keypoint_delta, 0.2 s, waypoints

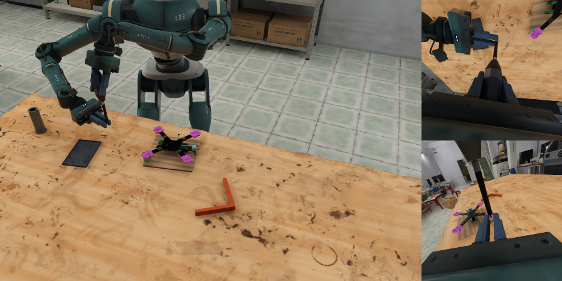R -382 765 1031, 82 15 -55, -56 1 -83, 10. L -378 618 1019, -25 90 -37, 83 0 -55, 34. Base. Camera 905, 0 63 77, 100 0 0

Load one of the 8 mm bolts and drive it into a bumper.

R500498501503503503498504495 L501497500471500519529500481 B500500500
